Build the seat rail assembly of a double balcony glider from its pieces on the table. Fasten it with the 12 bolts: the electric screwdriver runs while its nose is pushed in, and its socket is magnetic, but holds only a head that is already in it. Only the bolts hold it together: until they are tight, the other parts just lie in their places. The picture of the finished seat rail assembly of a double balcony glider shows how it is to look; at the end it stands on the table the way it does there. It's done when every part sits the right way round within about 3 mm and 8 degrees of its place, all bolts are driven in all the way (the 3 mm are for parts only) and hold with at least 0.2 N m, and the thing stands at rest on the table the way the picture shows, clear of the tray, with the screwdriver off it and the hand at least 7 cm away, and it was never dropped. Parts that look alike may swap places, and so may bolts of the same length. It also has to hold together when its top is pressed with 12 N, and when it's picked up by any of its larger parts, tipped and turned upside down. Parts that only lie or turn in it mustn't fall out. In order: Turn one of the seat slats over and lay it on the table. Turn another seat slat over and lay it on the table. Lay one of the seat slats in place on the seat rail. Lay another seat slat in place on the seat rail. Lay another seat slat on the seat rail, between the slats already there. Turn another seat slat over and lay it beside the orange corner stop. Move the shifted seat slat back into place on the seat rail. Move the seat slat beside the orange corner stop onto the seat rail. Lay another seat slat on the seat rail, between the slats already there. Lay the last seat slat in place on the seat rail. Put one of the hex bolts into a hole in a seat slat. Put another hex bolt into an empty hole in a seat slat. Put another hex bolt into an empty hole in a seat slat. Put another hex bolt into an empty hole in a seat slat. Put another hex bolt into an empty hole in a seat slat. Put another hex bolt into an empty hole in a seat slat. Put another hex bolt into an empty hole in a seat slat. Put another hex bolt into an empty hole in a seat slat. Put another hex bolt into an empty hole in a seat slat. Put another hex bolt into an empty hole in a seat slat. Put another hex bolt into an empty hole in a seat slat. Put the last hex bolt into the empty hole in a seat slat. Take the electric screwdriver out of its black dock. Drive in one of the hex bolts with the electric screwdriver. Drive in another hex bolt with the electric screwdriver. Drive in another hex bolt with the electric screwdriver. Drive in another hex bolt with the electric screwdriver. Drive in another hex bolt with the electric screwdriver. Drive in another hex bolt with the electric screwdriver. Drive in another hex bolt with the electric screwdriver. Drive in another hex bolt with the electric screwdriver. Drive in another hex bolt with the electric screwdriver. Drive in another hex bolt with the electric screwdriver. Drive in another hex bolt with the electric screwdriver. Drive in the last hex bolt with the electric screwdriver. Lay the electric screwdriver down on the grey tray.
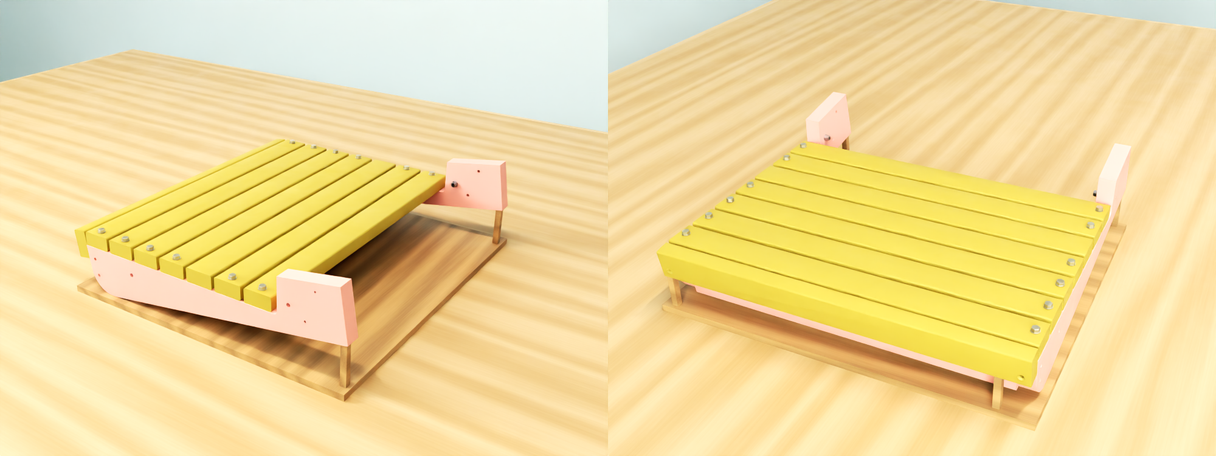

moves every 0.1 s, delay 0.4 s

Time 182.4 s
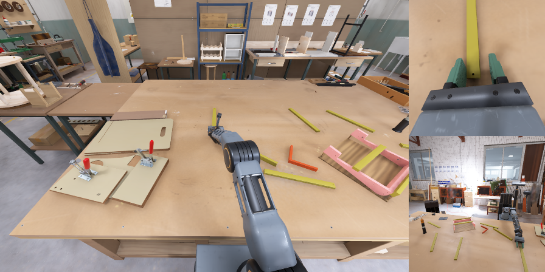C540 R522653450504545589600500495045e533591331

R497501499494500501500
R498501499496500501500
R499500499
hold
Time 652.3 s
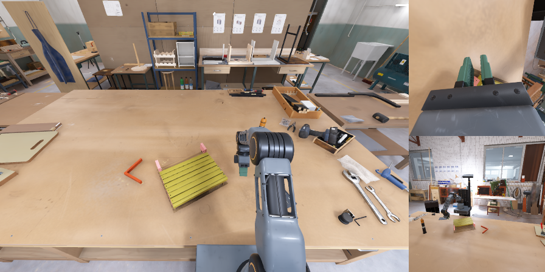C540 R559669365506583444472448420017e551577324

R537506478493513475500
R536506478494513475500
R536506477494512474500
R536507477494510474500
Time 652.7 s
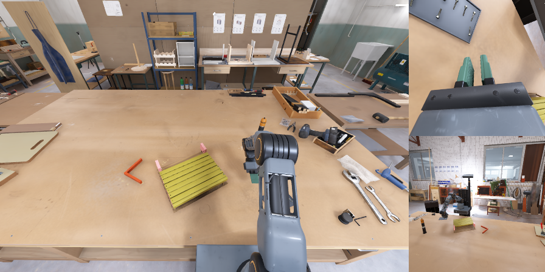C540 R575671355519570431437455437017e556580326

R536509477495509475500
R534512479497507478500
R527514483498504485500
R518514489499502491500
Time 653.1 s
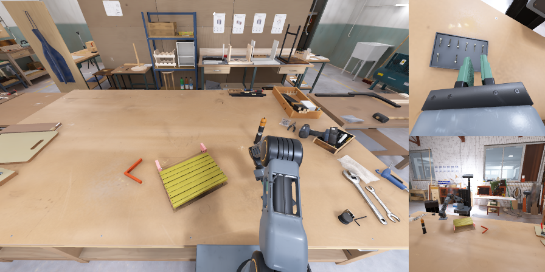C540 R591674345529554421414479453017e562585327

R509512495
R503508498500500499500
R500504499
hold
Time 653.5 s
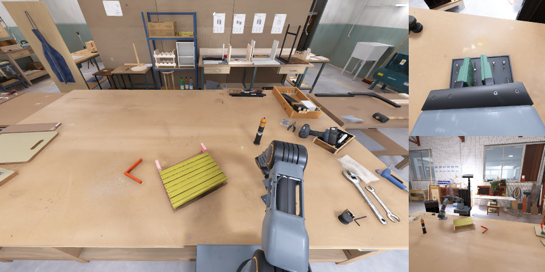C540 R603679337535544417408499461017e568591328

hold
hold
hold
hold
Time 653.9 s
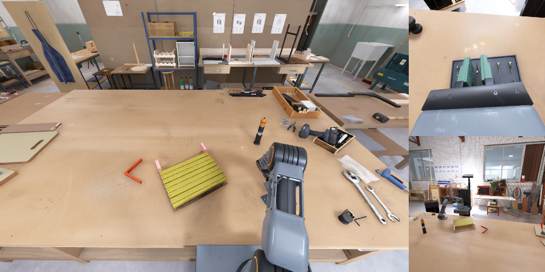C540 R603681337535543417408500461017e569593329

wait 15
R500500501500500500496
R501501501
R502501500
R502502500500500500506
R501503500
R501504500
R501504500
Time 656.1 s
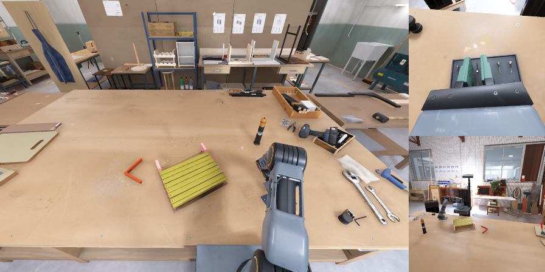C540 R604682337535543417408500461013e569593329

R500503500
R500502500
hold
R500501499
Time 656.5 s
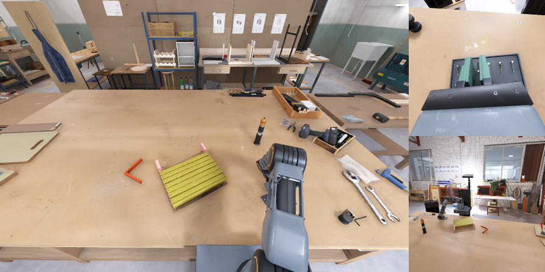C540 R604683337535543417408500461013e569594329

hold
hold
hold
hold
hold
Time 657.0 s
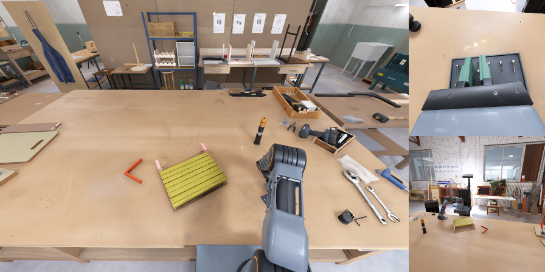C540 R604684337535543417408500461013e569595329

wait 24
R500501500500501500487
hold
hold
hold
hold
hold
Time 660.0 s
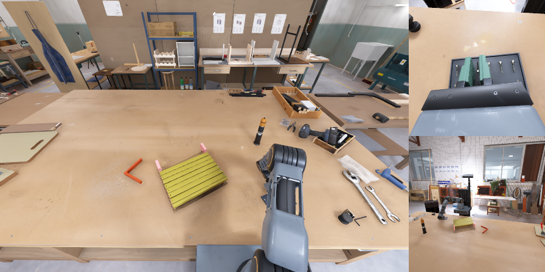C540 R604683337535543417408500461013e569595329

hold
R500499500
R500496500
R498489500501499501500
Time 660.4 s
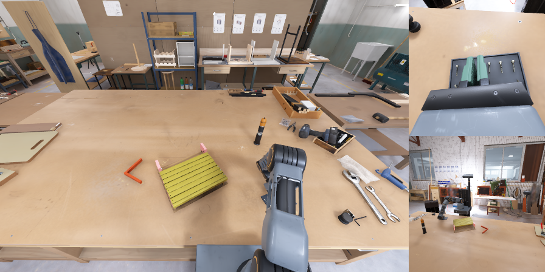C540 R604683337535543417408500461006e570595329

R496484502501499502500
R489483506501498507500
R481485512502496513500
R473486517503494519500
R468488520504492523500
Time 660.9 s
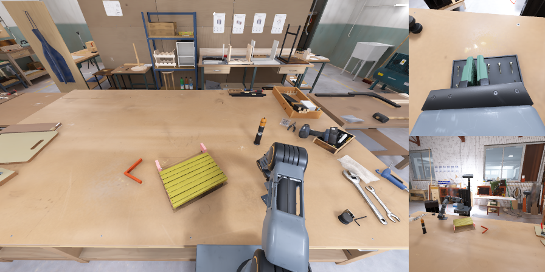C540 R603679337535545418408499461006e569591328

R466489521505490525500
R464490522506489525500
R464491523507488525500
R463491524508487525500
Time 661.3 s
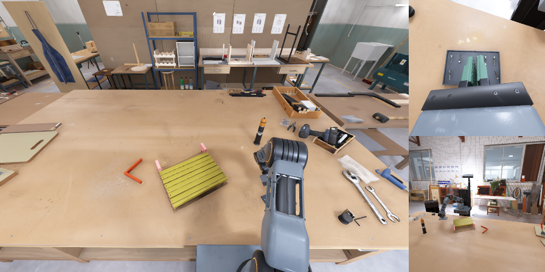C540 R593673344529557423415478452006e563583326

R463491525509486524500
R463491525509485524500
R462491526510484523500
R461491527511483523500
